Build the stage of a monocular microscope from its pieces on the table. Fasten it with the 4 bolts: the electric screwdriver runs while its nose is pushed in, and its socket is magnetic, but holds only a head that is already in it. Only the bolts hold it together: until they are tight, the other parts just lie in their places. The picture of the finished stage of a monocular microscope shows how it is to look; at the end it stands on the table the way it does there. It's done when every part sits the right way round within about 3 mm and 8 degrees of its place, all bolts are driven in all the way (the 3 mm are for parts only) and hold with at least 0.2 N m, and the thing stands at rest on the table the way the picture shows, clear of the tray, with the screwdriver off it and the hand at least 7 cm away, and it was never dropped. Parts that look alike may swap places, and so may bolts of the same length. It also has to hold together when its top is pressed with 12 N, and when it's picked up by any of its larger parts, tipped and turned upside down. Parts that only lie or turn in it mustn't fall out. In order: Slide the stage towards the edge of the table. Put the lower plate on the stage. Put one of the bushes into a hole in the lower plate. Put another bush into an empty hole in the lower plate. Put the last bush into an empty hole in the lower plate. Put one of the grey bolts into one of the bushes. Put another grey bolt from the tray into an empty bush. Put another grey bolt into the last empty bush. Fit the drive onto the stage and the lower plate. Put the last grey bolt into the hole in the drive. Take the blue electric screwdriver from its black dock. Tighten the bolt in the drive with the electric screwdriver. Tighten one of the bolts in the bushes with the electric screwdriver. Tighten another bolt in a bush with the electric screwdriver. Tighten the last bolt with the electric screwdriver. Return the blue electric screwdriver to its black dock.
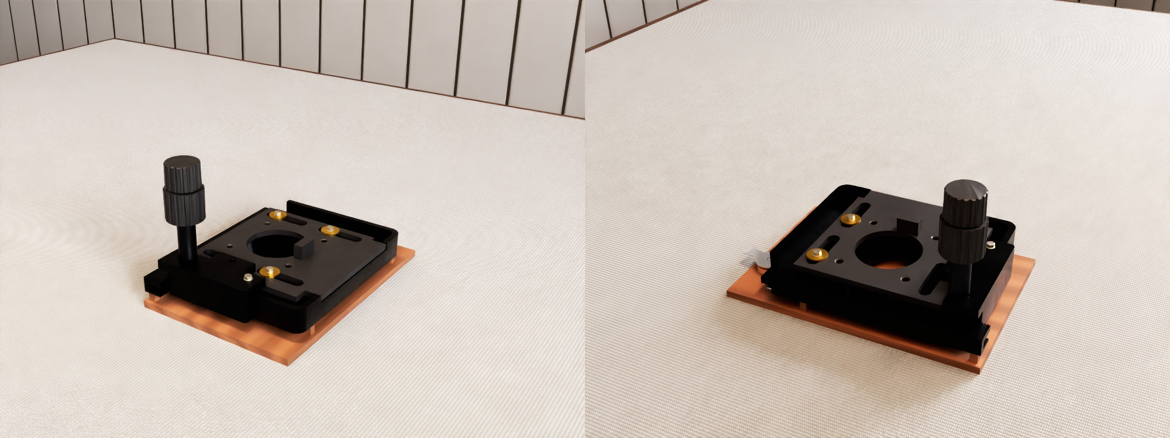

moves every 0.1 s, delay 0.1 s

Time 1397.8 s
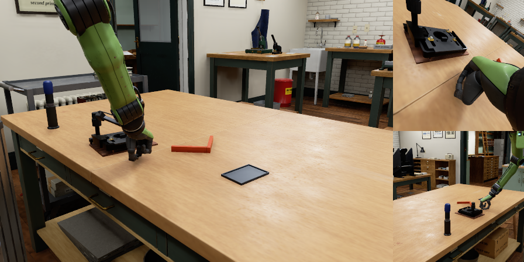C517 R454604491487599504531500595000t517540606i519554608m506543570r490541563e445495427

R500496500500499500500
R500491500500497499500
R499487501501494498500
R498483503501490496500
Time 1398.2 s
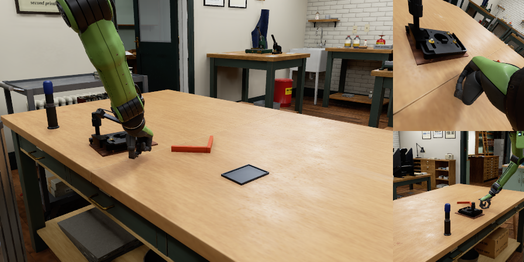C517 R454600492489599504525499597000t517540606i519554608m506543570r490541563e447493426

R496480504501486494500
R495478504501484493500
R495478504502484493500
R495478504502484493500
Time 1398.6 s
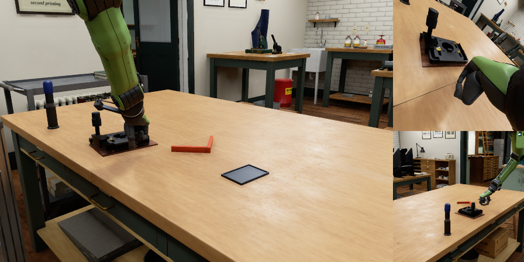C517 R453592493497600504505496600000t517540606i519554608m506543570r490541563e453486423

R493478505502483493500
R493478505502483493500
R493477505501484494500
R493478505502484494500
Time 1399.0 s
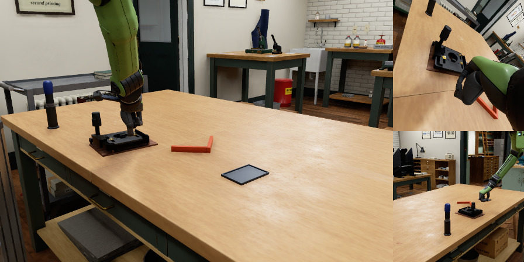C517 R450582496506600507480495598000t517540606i519554608m506543570r490541563e459479423

R493479506502483494500
R493480507502483494500
R491480508502484494500
R490481507502484494500
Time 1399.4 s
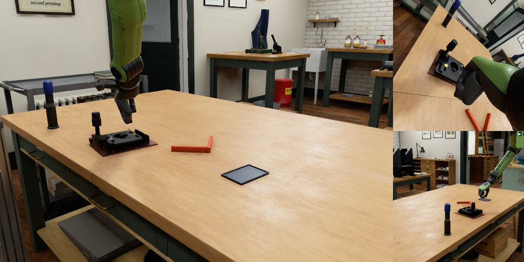C517 R447574499513598512456495590000t517540606i519554608m506543570r490541563e466472426

R490481506502483495500t501501500
R491483505502485496500
R491487504502488496500
R494491503501492497500
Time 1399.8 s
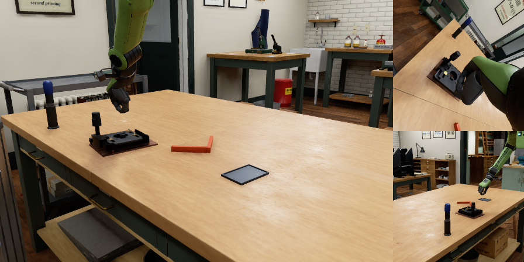C517 R443566502517597519436496577000t518541606i519554608m506543570r490541563e471466430

R496494502501495498500
hold
hold
hold
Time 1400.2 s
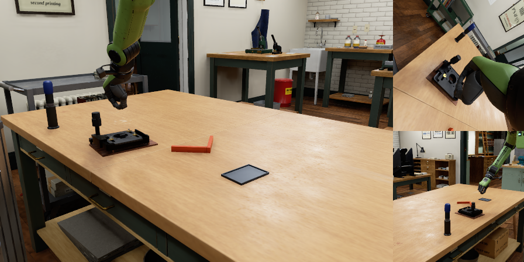C517 R442565502517596520434496575000t518541606i519554608m506543570r490541563e472465431

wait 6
B500500503
R498498502501499500500 B500500512
R496495505501498500500 B500500524
R493492508502497500500 B500500536
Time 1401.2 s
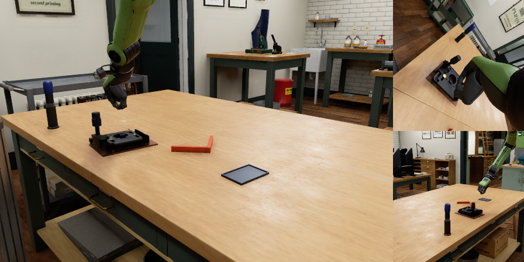C517 R439564505516596522431496572000t518541606i519554608m506543570r490541563e472464435

R492491509502496500500 B500500547
R492491509502496500500 B500500557
R492491507502496500500 B500500565
R492492506502496500500 B500500571
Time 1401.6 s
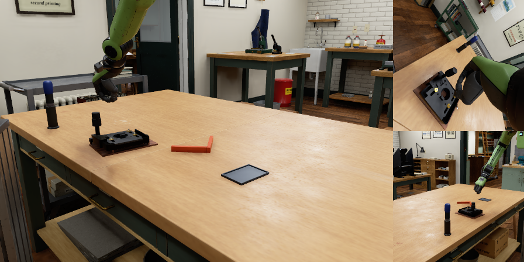C517 R426561519512596526419494558000t518541606i519554608m506543570r490541563e472463457

R493493504501497500500 B500500575
R495495503501498500500 B500500578
R496496502 B500500580
R497497501501499500500 B500500580
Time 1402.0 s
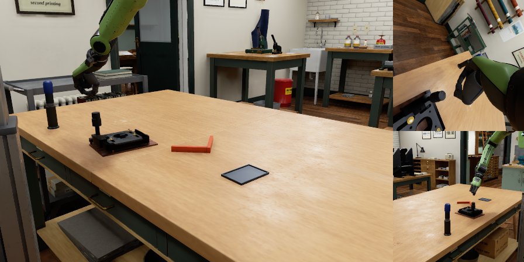C517 R404559533504595530406493534000t518541606i519554608m506543570r490541563e465462484

R499499500500499500500 B500500577
R501500499500500500500 B500500572
R503502499500501500500 B500500566
R505504499500502500500 B500500559
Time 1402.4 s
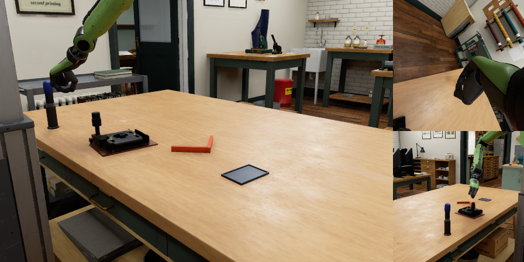C517 R379559541497595530401493510000t518541606i519554608m506543570r490541563e453462506

R506505499499503500500 B500500549
R508506498499503499500 B500500538
R510508498499504499500 B500500527
R511509498499504499500 B500500515
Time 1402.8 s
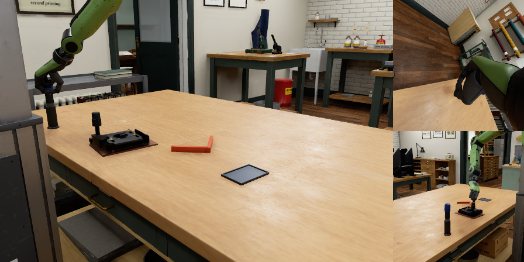C517 R370561542495596529400494502000t518541606i519554608m506543570r490541563e445463514

R512509498499504499500 B503500505
R512508499498504499500 B514500500
R508506500498503499500 B529500499
R501504502499502499500 B543500499
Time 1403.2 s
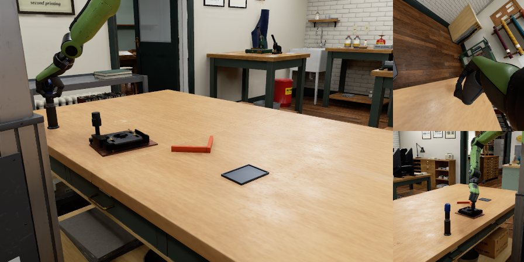C517 R371564543497596527400495507000t518541606i519554608m506543570r490541563e440464516

R497503503 B553500500
B557500500
B554500500
B545500499
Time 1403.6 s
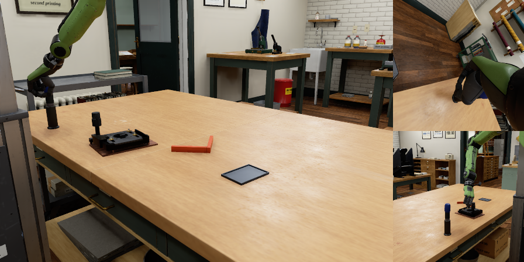C517 R353565558498596526400496508000t518541606i519554608m506543570r490541563e422465529

B533500499
B517500500
B504500498
R504500497 B499500491
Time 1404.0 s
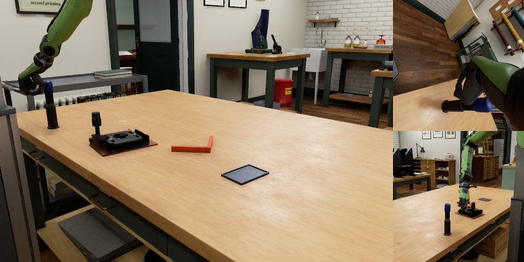C517 R344565566499597526400496508000t518541606i519554608m506543570r490541563e416465535

R507502497500501500500i500498499 B499500482
R508505499499503499500 B500500473
R508506500498503499500 B500500465
R509506499498503499500 B500500457
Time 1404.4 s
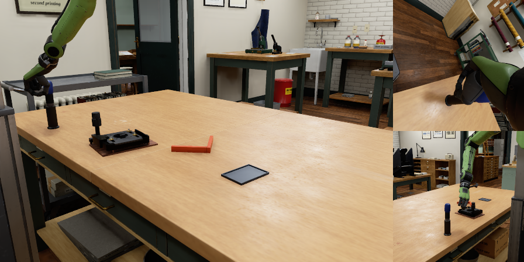C517 R354567563501597525401497516000t518541606i519554608m506543570r490541563e421465527

R510506497499503499500 B500500450
R510506496499503500500 B500500443
R508505496499503500500 B500500437
R507505497499502499500 B500500431
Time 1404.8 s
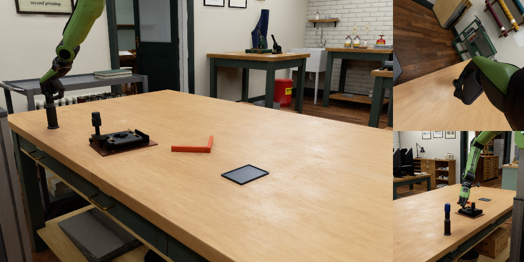C517 R373569557507597522406498535000t518541606i519554608m506543570r490541563e431465509

R506504497499502499500 B500500427
R506503496499502500500 B500500423
R505503496499502500500 B500500420
R504502496 B500500417
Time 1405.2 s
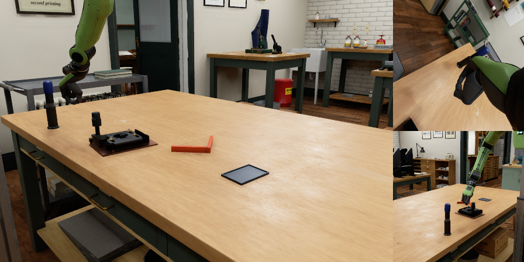C517 R398571541513598517420500560000t518541606i519554608m506543570r490541563e439465485

R503502497499501500500 B500500416
R502501498 B500500415
B500500415
B500500416
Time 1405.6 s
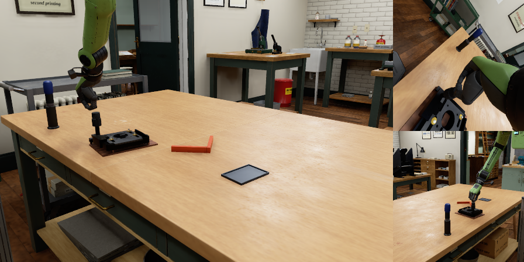C517 R415572523516598513436500576000t518541606i519553608m506543570r490541563e441465457

B500500419
R498499502 B500500422
R498498504501499500500 B500500426
R497497505 B500500431
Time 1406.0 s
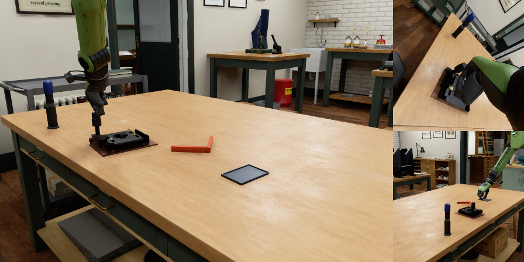C517 R428572500519598509457500590000t518541606i519553608m506543570r490541563e437465431

R498497505501499499500 B500500437
R497496506501498499500 B500500443
R498496507501498499500 B500500449
R498496508501498499500t499501499 B500500456
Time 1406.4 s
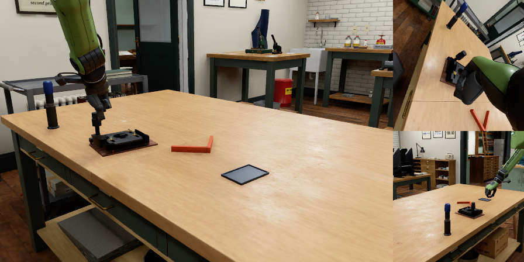C517 R432570486521598507470499595000t518541606i519553608m506543570r490541563e431465414

R497495509501498499500 B500500464
R497494510501497499500 B500500472
R498494510501497499500 B500500481
R498494510501497499500 B500500490
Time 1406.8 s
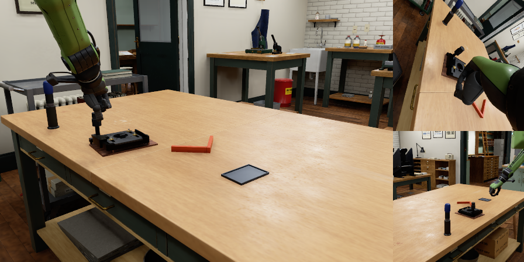C517 R434568480523597508476498597000t517541606i519553608m506543570r490541563e428465406

R498494510502497499500
R498494509501497499500
R498496506501498499500
R499498503
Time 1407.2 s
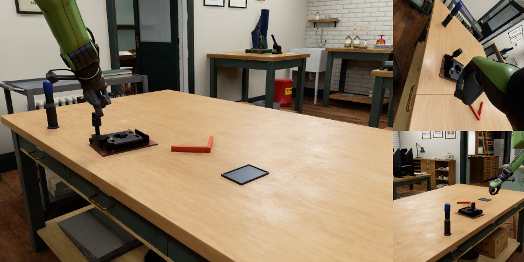C517 R433565483524596510473496596000t517541606i519553608m506543570r490541563e429465406

R499499501
hold
hold
R500500500
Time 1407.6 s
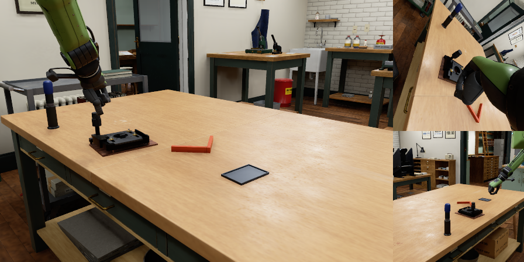C517 R433565483524596511473496596000t517541606i519553608m506543570r490541563e429465406

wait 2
Rt501501500
hold
Ri500499499
hold
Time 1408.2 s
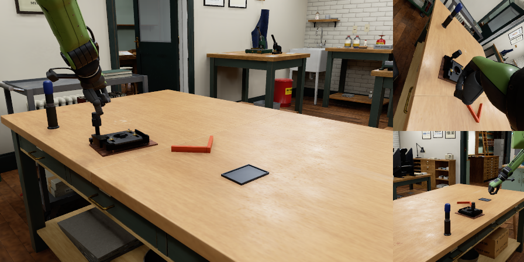C517 R433565483524596511473496596000t518541606i519553608m506543570r490541563e429465406

hold
hold
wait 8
R501503502502499497500
R501506505504498494500
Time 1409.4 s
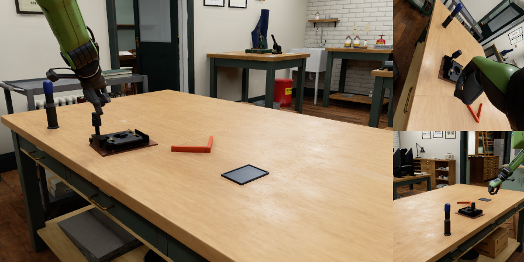C517 R433565483525596511472496596000t518541606i519554608m506543570r490541563e428466406

R501511509506496491500
R501515512508495488500
R500518515509495486500
R499519517509495486500
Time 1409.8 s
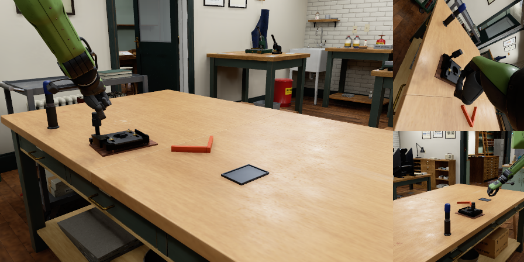C517 R434570488537590522466491594000t518541606i519554608m506543570r490541563e416478405

R497519519508495485500
R495519521507496485500
R493519523508496485500
R491518525508496485500
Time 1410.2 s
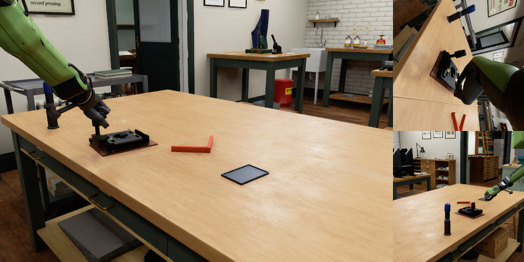C517 R433578497554577535458488590000t518541606i519554608m506543570r490541563e401493410

R489517526507496485500
R487516527507497485500
R486514528507497484500
R485513528506497485500
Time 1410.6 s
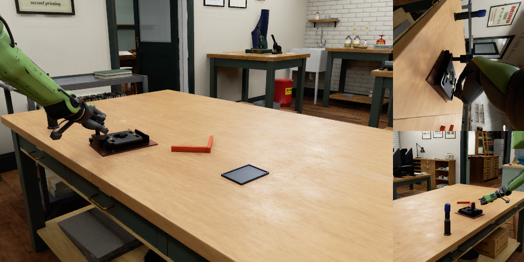C517 R429584508567558546451489586000t518541606i519554608m506543570r490541563e388505422

R488512521504499489500
R493510512502500494500
R498507504501500497500
R499504501
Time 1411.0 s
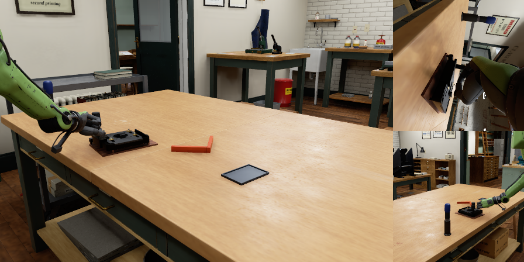C517 R424589516573546550447491585000t518541606i519554608m506543570r490541563e384510431

hold
hold
hold
hold
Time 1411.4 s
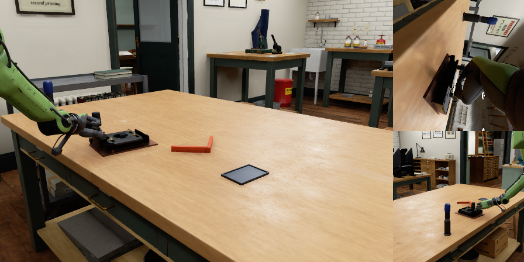C517 R424589517574545550447491585000t518541606i519554608m506543570r490541563e383510432

hold
hold
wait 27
Ri500499500
hold
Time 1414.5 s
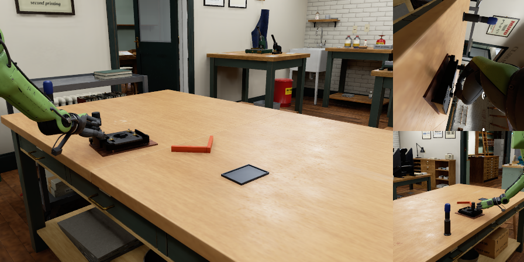C517 R424589516574545550447491585000t518541606i519554608m506543570r490541563e383510432

hold
hold
hold
Rt499501499
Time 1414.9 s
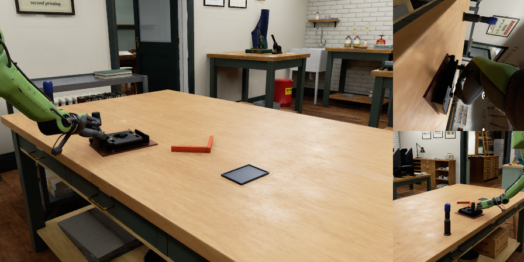C517 R424589516574545550447491585000t518541606i519554608m506543570r490541563e383510432

hold
hold
Rt500501499
hold
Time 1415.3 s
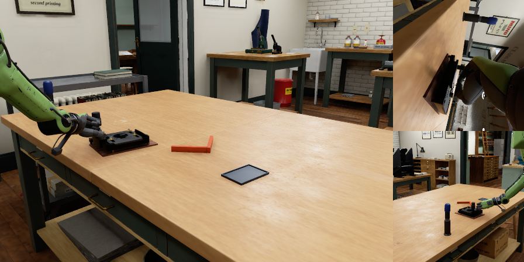C517 R424589516574545550447491585000t517541606i519554608m506543570r490541563e383510432

hold
hold
hold
hold
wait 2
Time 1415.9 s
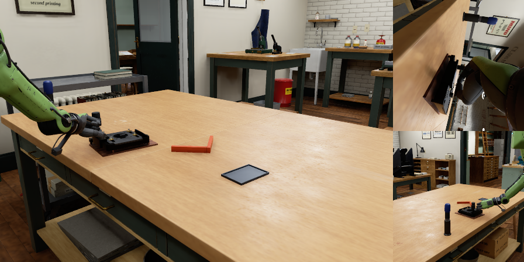C517 R424589516574545550447491585000t517541606i519554608m506543570r490541563e383510432

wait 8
Ri500498499
Rt501500500
hold
hold
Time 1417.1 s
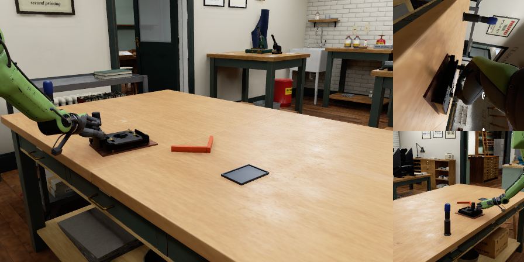C517 R424589516574545550447491585000t518540606i519553608m506543570r490541563e383510432

hold
hold
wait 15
R501502500
R501505499501501500500
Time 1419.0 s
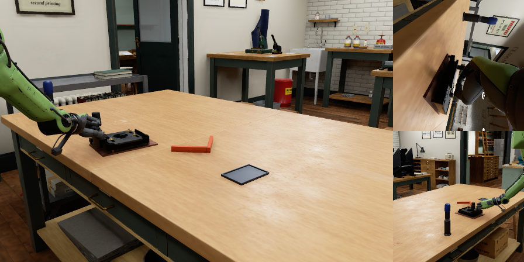C517 R424590516574545550448491585000t518540606i519553608m506543570r490541563e384510432

R501505499
hold
R500500500500500500500
R500500500
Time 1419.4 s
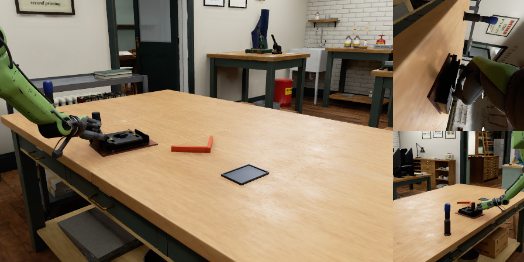C517 R425591516574545550448490585000t518540606i519553608m506543570r490541563e384511433

hold
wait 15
Rt500501500
hold
hold
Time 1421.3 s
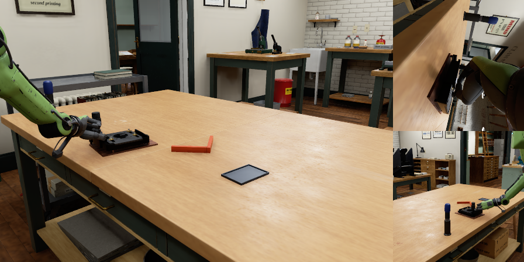C517 R425591516574545550448490585000t518540606i519553608m506543570r490541563e384511433

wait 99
R499500500498500499500
R498500501495499498500
R498500501495499498500
hold
